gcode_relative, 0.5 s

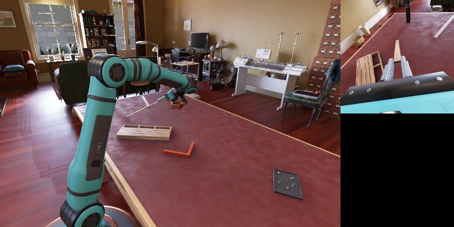R 745 -37 165, -3 86 -51, 100 3 0, 20. Base. Camera -353 -579 578, 85 36 -38, 39 -92 0

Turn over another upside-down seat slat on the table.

G91 G1 X0.4 Y-22.0 Z-75.5 A-34.7 B-0.8 C0.3 S14.1
